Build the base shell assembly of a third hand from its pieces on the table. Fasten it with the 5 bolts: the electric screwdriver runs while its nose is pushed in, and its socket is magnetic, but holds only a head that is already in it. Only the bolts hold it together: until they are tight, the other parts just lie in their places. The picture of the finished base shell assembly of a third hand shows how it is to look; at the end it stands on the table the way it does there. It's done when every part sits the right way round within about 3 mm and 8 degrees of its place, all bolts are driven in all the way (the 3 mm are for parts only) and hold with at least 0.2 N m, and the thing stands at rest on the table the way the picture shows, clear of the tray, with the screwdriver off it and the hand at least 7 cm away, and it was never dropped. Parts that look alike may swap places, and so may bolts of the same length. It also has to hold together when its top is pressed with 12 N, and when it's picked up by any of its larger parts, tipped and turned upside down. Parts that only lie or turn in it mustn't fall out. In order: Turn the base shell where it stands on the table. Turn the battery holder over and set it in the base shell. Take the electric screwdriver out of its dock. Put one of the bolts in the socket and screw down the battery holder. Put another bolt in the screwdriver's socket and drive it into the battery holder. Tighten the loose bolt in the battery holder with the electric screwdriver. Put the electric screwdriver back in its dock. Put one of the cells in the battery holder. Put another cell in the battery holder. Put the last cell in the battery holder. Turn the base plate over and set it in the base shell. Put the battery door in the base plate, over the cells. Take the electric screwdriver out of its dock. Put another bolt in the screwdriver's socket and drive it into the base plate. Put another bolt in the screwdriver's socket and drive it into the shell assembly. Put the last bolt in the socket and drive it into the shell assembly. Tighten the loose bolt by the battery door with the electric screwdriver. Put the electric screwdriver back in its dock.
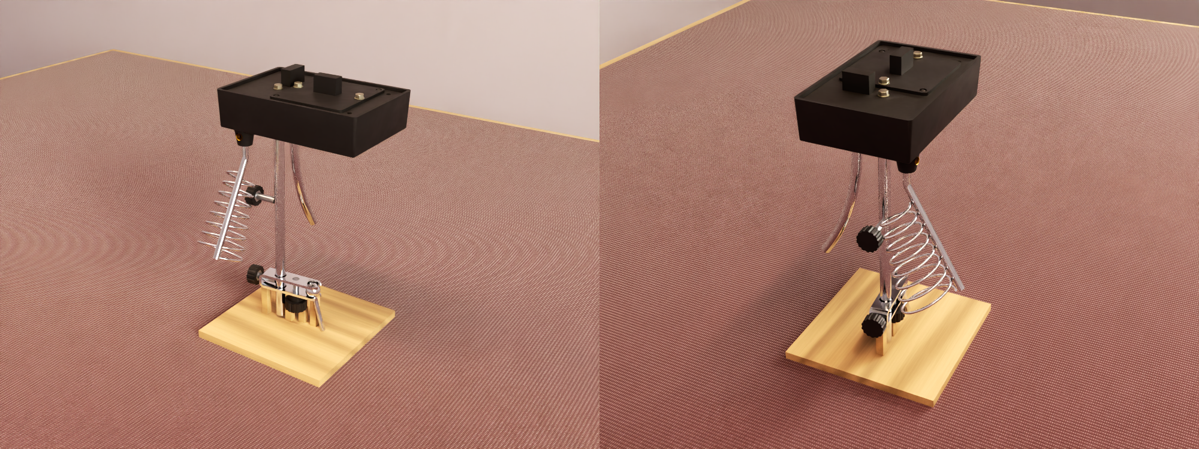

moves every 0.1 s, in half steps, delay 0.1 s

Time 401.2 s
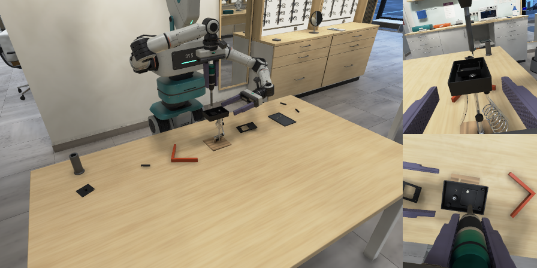C532 R509618541500600500413499451034e440567518 L530652551414518452451500587101e589630658

hold
hold
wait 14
L497500497
L483504488
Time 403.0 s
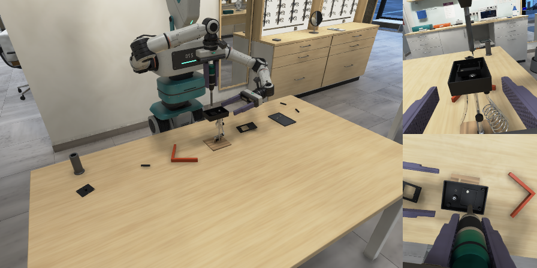C532 R509618541500600500413499451034e440567518 L530652551414518452451500587101e589630657

L468508481
L463506479
L464504482
L470504484
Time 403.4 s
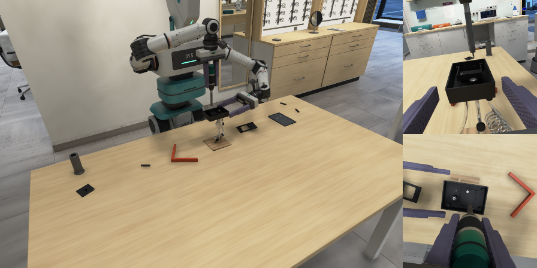C532 R509618541499600500413499451034e440567518 L523653547414517452451500587101e588632654

L475504487
L485502493
hold
hold
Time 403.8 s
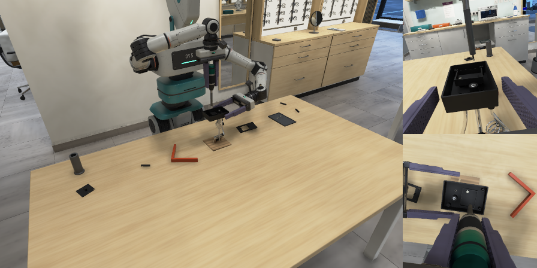C532 R509618541500600500413499451034e440567518 L519654545414518452451500587101e587634651

hold
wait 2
L500500500
hold
hold
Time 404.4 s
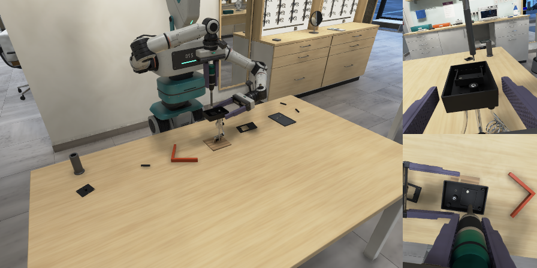C532 R509618541500600500413499451034e440567518 L519654545414518452451500587101e587634651

hold
hold
hold
hold
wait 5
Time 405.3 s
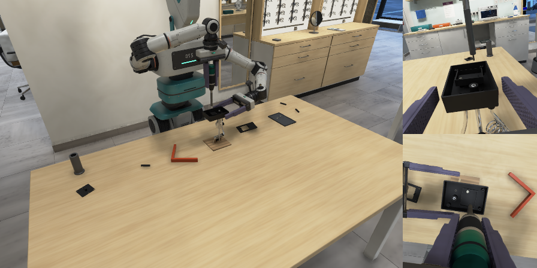C532 R509618541500600500413499451034e440567518 L519654545414518452451500587101e587634651

L500500500500500500486
hold
hold
hold
L500500500500500500493
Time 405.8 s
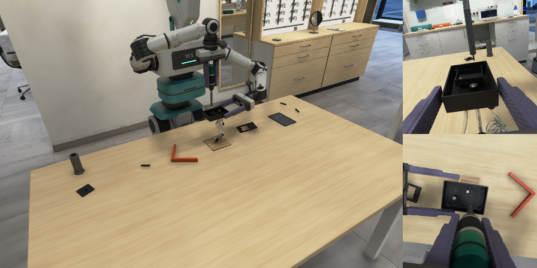C532 R509618541500600500413499451034e440567518 L519654545414518452451500587087e587634651

hold
L500500500500500500497
hold
L500500500500500500496
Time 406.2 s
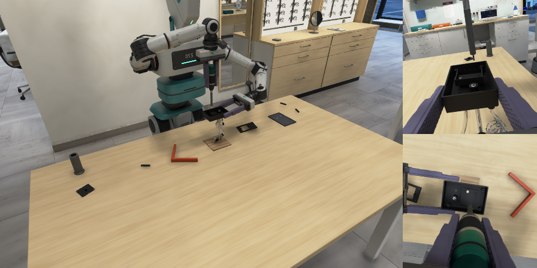C532 R509618541500600500413499451034e440567518 L519654545414518452451500587077e587634651

hold
L500500500500500500490
L500500500500500500490
L500500500500500500490
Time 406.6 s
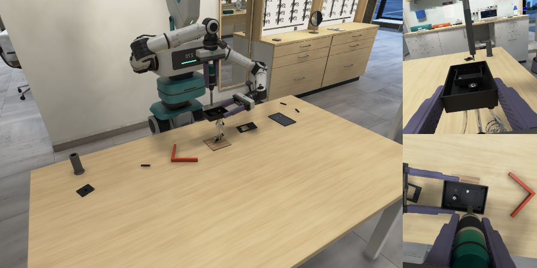C532 R509618541500600500413499451034e440567518 L519654545414517452451500587075e587634651

hold
L500502500
L500506500
L500508500
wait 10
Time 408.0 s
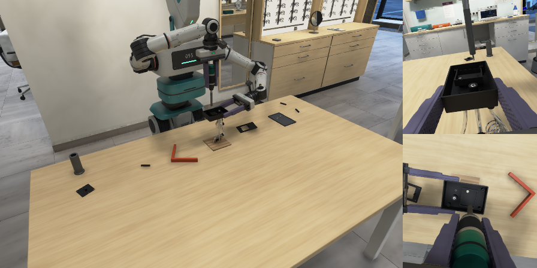C532 R509618541500600500413499451034e440567518 L519654545414517452451500587075e587634651

hold
hold
hold
hold
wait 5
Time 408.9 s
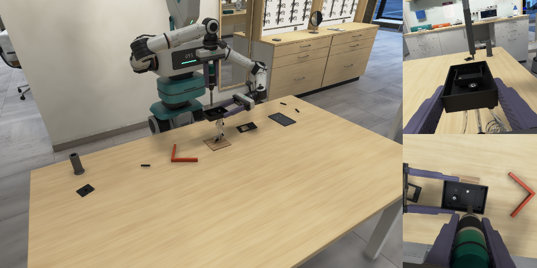C532 R509618541500600500413499451034e440567518 L519654545414517452451500587075e587634651

hold
hold
hold
hold
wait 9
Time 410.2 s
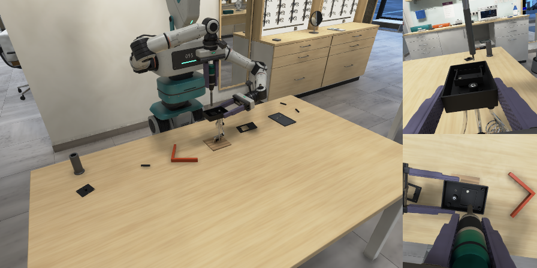C532 R509618541500600500413499451034e440567518 L519654545414517452451500587075e587634651

hold
hold
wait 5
R500502500
R497516501
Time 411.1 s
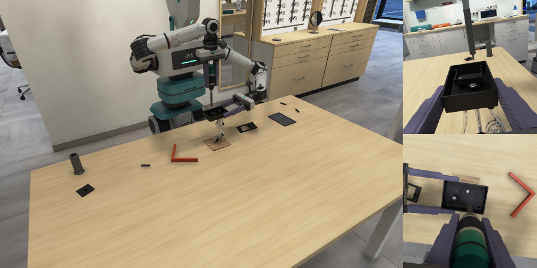C532 R509618541500600500413499451034e440567518 L519654545414517452451500587075e587634651

R497530503
R497532503
R499524502
R500512500
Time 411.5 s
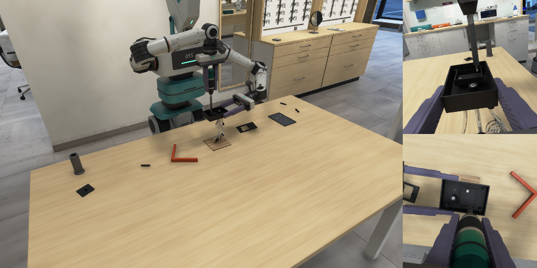C532 R508625542500600500413499451034e439570517 L519654545414517452451500587075e587634651

R501502498
hold
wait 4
R502502501
R502504501
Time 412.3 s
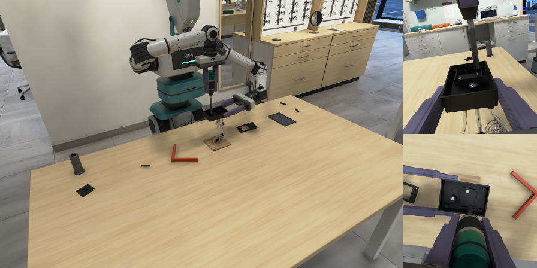C532 R508626542500600500413499451034e439571517 L519654545414517452451500587075e587634651

hold
R500502500
hold
R500500500
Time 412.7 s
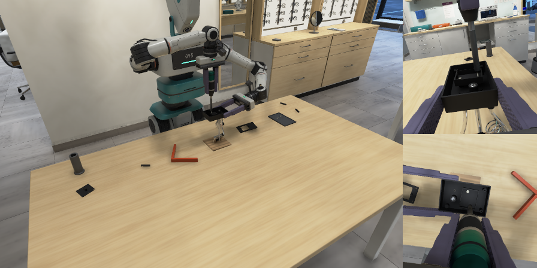C532 R508627542500600500413499451034e439571517 L519654545414517452451500587075e587634651

hold
hold
hold
hold
hold
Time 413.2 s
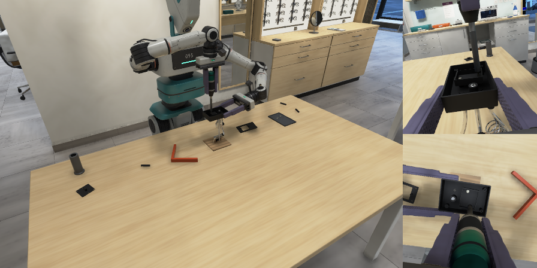C532 R508627542500600500413499451034e439571516 L519654545414517452451500587075e587634651

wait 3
R499498497
R499500497
R501502498
R500504500
R500504500
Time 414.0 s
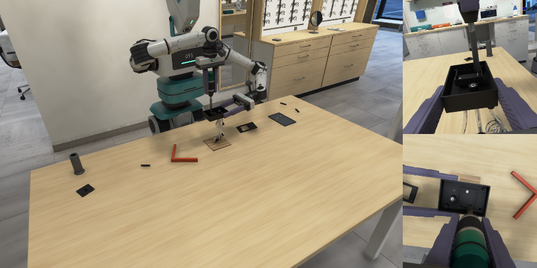C532 R508627542500600500413499451034e439571516 L519654545414517452451500587075e587634651

R501504498
R501504498
hold
R500504500
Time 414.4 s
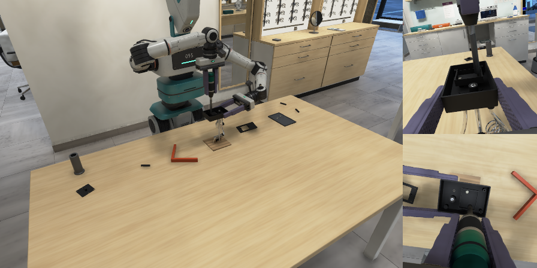C532 R508628542500600500413500451034e439572516 L519654545414517452451500587075e587634651

hold
hold
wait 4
R498506499
R498508499
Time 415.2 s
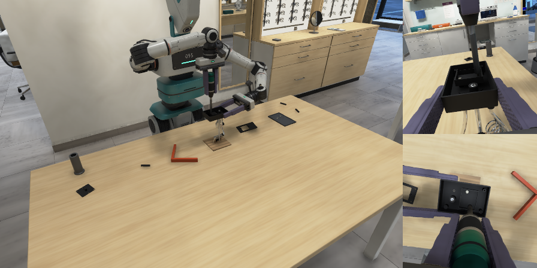C532 R508628542500600499413500451034e439572516 L519654545414517452451500587075e587634651

R500510500
R500510500
hold
hold
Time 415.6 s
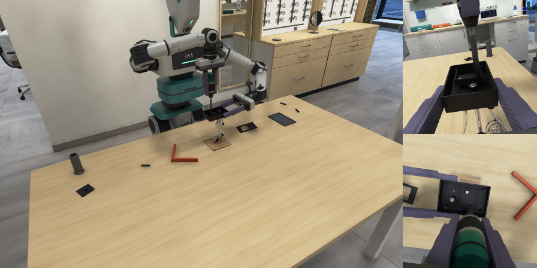C532 R508629542500600499413499452034e439572516 L519654545414517452451500587075e587634651

hold
R501508498
R501508496
hold
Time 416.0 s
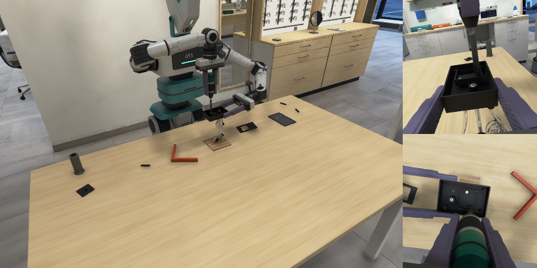C532 R508629542500600499413499451034e439572516 L519654545414517452451500587075e587634651

hold
R503506499
hold
R502506501
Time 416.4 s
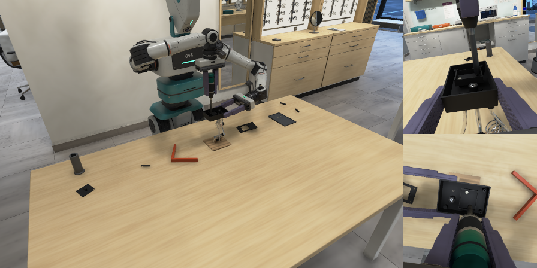C532 R508629542499600500413499451034e439572516 L519654545414517452451500587075e587634651

R500506500500500500500
hold
R501504498
R501500498
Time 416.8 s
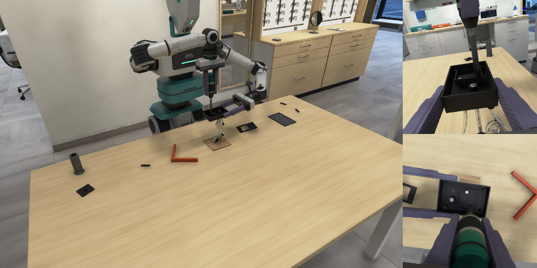C532 R508629542499600499413499451034e439572516 L519654545414517452451500587075e587634651

R501498498
hold
hold
hold
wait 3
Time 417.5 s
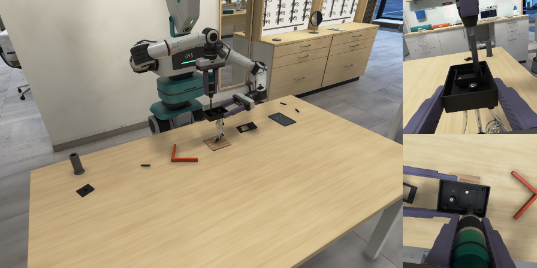C532 R508628542499600500413499451034e439572516 L519654545414517452451500587075e587634651

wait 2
R500504500
R500506500
R499510497
R498510499
R500510500
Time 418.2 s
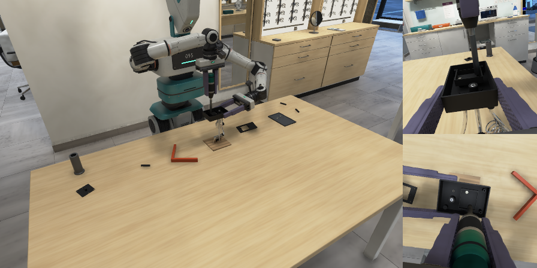C532 R508629542500600500413500451034e439572516 L519654545414517452451500587075e587634651

R500512500
R500512500
hold
R499510497
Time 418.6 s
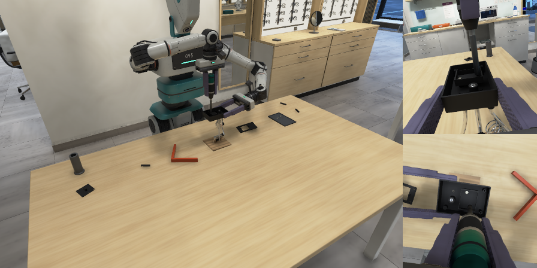C532 R508629542499600500413499452034e439572516 L519654545414517452451500587075e587634651

hold
hold
hold
hold
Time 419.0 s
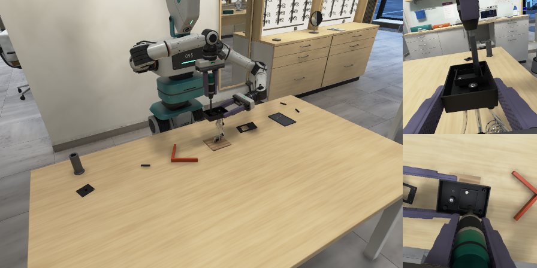C532 R508630542500600500413500451034e439573516 L519654545414517452451500587075e587634651

hold
hold
hold
hold
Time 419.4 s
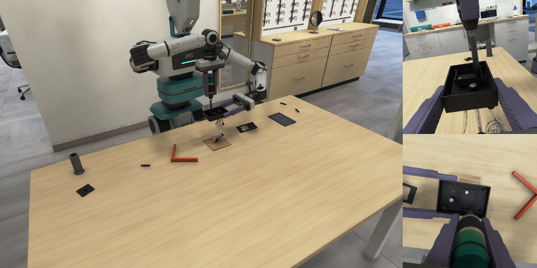C532 R508630542500600500413500451034e439573516 L519654545414517452451500587075e587634651

hold
hold
hold
hold
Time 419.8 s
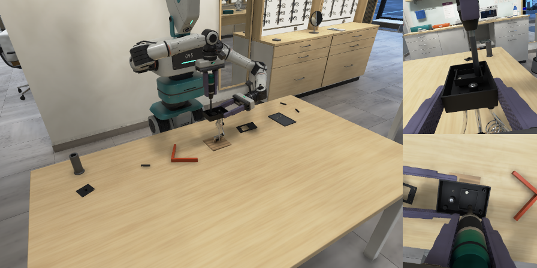C532 R508630542500600500413500451034e439573516 L519654545414517452451500587075e587634651

hold
hold
hold
hold
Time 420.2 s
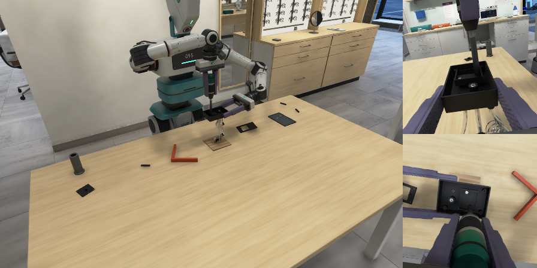C532 R508630542500600500413500451034e439573516 L519654545414517452451500587075e587634651

hold
hold
R500508500
hold
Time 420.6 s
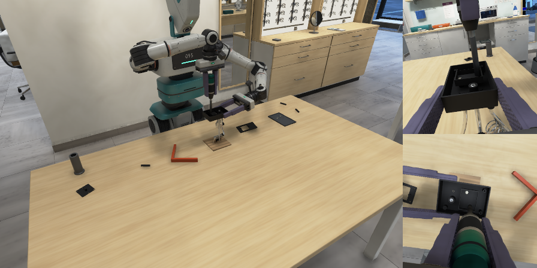C532 R508630542500600500413500451034e439573516 L519654545414517452451500587075e587634651

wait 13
R500504500
R500500500
R500498500
hold
